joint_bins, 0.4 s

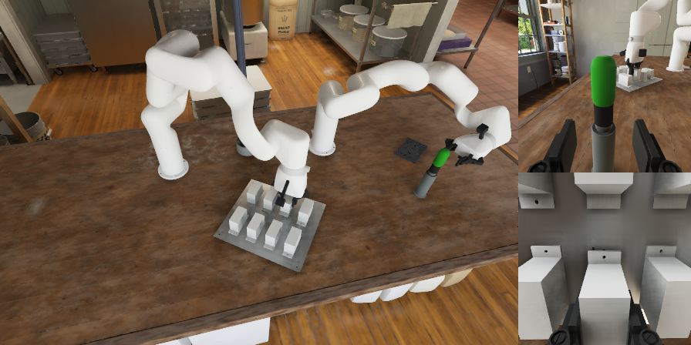R joints 53 21 -1 117 0 43 89, 376 75 834, 0 -1 -100, -61 -79 1, 32. L joints -79 67 19 59 41 127 -132, 386 683 922, 25 -97 1, -97 -25 0, 55. Camera 989 -172 1624, -68 16 -71, 22 98 0

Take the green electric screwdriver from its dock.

128 128 128 128 128 128 128 0 130 127 127 140 125 119 119 157
